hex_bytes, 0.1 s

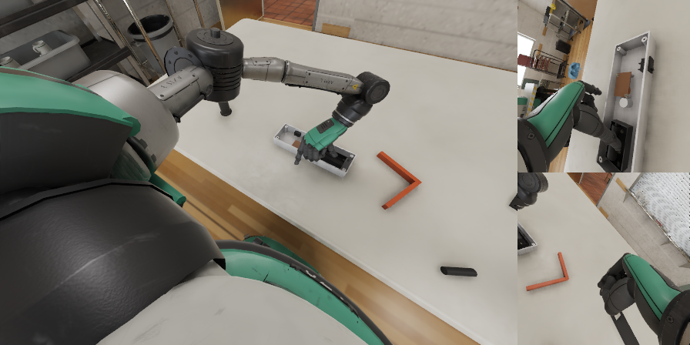R 449 266 130, -1 100 8, 25 -8 97, 0, tips 21 44 81, 17 48 125, 6 44 74, -10 40 66, -22 38 60. L 136 462 297, 10 96 -26, 99 -6 14, 72, tips 15 12 123, 16 -106 124, 6 -44 74, -10 -40 66, -22 -39 59. Base. Head 35 54. Camera 492, -8 87 48, 100 9 0

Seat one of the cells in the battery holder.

8D084F89B7B07FB880FFF80080080080080080080080080080080080080080080080080080080080080040A800800800800800800800800800800800800800800800800800800800800
